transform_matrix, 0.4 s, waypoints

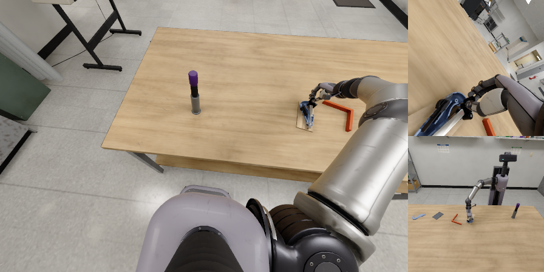R 620 -445 63, 3 0 -100, 99 11 3, 5, tips 12 30 104, 20 48 105, 5 48 105, -8 36 47. Base. Head 8 64. Camera 112 6 566, 43 6 -90, 14 -99 0
matrix: -0.114 0.993 0.033 0.620 0.993 0.114 0.003 -0.445 -0.001 0.033 -0.999 0.063; gripper: 0.005; thumb: 0.012 0.030 0.104; index: 0.020 0.048 0.105; middle: 0.005 0.048 0.105; ring: -0.008 0.036 0.047
base: 0.000 0.000 0.000
head: 0.138 1.118

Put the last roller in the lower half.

matrix: -0.114 0.993 0.025 0.620 0.993 0.114 -0.008 -0.444 -0.011 0.024 -1.000 0.061; gripper: 0.000; thumb: 0.013 0.040 0.101; index: 0.018 0.041 0.102; middle: 0.005 0.043 0.102
base: 0.000 -0.001 0.000
